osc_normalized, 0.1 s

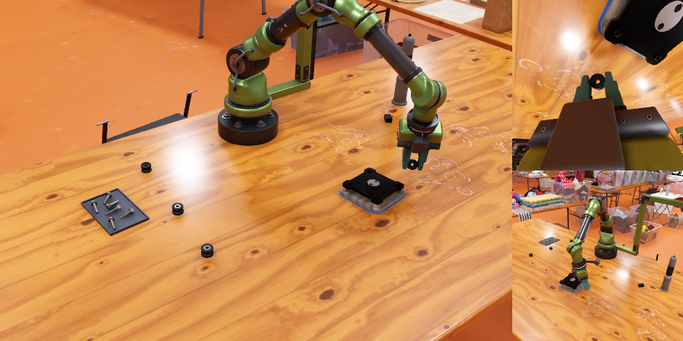R 441 175 58, -19 20 -96, -70 -72 -1, 25. Camera 1199 -852 815, -68 50 -54, 59 81 1

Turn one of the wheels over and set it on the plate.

[-0.023, -0.028, 0.008, -0.074, -0.082, -0.025, 0.99]
